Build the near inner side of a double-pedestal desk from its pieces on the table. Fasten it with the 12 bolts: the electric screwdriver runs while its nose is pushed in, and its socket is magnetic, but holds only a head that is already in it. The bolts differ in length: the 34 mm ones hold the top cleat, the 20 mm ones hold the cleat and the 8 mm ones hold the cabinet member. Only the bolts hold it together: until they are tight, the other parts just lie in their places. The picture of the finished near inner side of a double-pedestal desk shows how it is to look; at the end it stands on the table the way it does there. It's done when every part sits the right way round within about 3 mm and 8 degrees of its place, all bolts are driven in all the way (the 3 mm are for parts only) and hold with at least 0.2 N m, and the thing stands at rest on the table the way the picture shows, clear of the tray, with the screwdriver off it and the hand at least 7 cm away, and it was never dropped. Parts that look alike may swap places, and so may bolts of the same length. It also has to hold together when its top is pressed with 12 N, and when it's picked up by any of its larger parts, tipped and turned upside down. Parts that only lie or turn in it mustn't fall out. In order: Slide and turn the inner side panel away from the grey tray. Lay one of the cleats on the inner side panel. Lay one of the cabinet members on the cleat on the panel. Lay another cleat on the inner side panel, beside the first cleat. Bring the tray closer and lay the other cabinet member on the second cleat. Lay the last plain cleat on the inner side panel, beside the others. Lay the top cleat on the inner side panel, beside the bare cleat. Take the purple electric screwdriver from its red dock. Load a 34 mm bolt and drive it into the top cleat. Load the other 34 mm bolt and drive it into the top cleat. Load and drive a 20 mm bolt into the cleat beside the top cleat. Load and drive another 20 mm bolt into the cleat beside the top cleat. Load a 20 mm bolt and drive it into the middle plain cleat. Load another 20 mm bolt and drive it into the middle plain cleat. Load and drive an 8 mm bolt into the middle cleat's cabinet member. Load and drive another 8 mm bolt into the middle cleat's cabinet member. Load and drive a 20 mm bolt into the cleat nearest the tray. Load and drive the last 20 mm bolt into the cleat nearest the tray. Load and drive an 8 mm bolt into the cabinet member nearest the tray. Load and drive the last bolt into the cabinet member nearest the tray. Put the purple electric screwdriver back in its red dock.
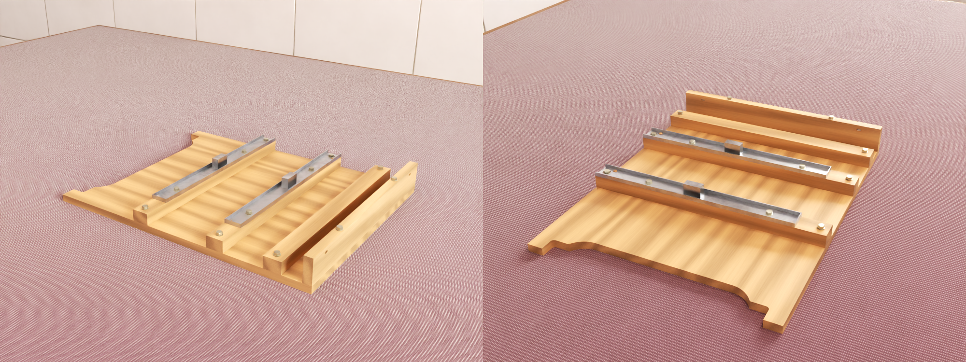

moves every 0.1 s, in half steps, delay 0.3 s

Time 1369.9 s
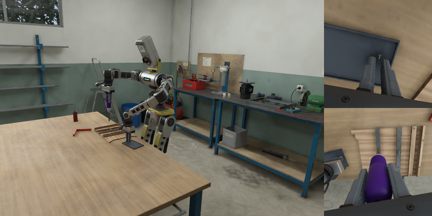C515 R396607695499600500429499570033e392560767 L438678666501600501428500570011e498585653

hold
hold
L502504500500500500489
hold
hold
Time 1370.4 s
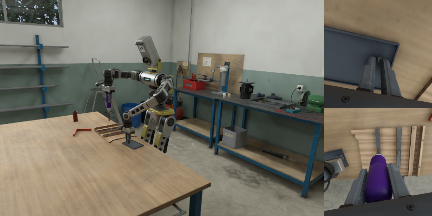C515 R396607695499600500429499570033e392560767 L438679666500600500428500570011e497585654

hold
hold
hold
hold
hold
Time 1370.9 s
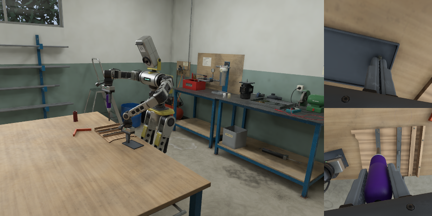C515 R396607695499600500429499570033e392560767 L438679666500600500428500570001e497585654

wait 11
L502502500
R502498500 L502496500
R504498499 L502488500
R510498500 L498476502502504502500
R514500503 L495464503505510505500
R518500504 L494456509510518512500
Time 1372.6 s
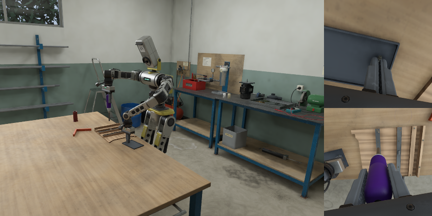C515 R396607695499600500429499570033e392560767 L438678666501600500428500570001e498585653

R522502503 L490452516514526520500
R526502504 L485456523518536529500
R528504504 L479460530523546536500
R526504504 L476466536523552544500
R526504504 L475470539522554550500
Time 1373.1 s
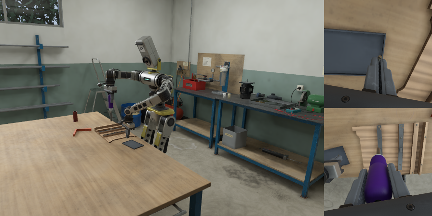C515 R401608695499600500429499570033e392560767 L436668668490599509441487580001e504581652

R526502504 L474474541517552553500
R526500502 L474476543514550556500
R528500502 L473480545511548562500
R528502504 L471482545508544565500
R525504506 L472484543505538567500
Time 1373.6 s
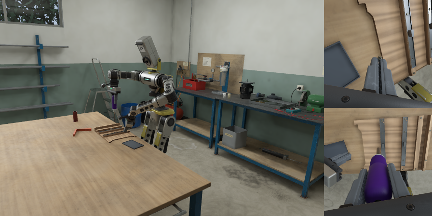C515 R408609696499600500429499570033e392561767 L429659680458581541502455589001e517584652

R523504505 L474486541503536570500
R523502505 L476490542500530572500
R524500503 L479496540499526569500
R522500503 L482502535497520561500
R518502502 L486504528497514551500
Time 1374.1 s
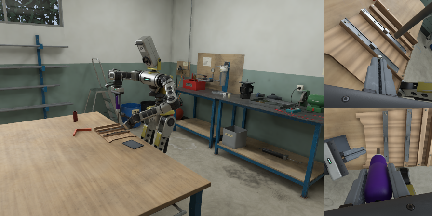C515 R415610698499600500429499570033e393561766 L421655691437545563556471577001e522600658

R512502503 L492502519498508536500
R508500502 L495502511499504522500
L497500505499502512500
L500502502
L500500500
